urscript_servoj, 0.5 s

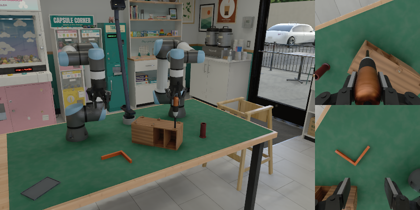R joints -11 -19 108 89 90 39, 430 -356 330, 0 0 -100, -76 -64 0, 55. L joints 24 13 80 93 90 4, 541 64 318, 0 0 -100, -33 -94 0, 33. Camera 1676 -737 758, -81 48 -32, 51 86 0
servoj([-0.1927, -0.3376, 1.8919, 1.5525, 1.5691, 0.6773]) # right
rq_move(91) # right
servoj([0.4137, 0.2189, 1.4023, 1.6193, 1.5751, 0.0728]) # left
rq_move(156) # left

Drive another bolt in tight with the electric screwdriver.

servoj([0.4261, 0.2104, 1.3492, 1.5624, 1.5720, 0.1197]) # left
rq_move(254) # left
